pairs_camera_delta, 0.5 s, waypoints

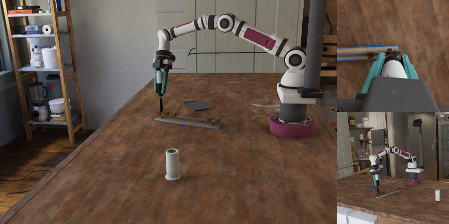R -38 -96 1524, -11 99 10, -81 -15 57, 30. Camera 516, -4 -95 -31

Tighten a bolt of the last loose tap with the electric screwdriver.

position x=-1 y=+1 z=+0 grip=-30
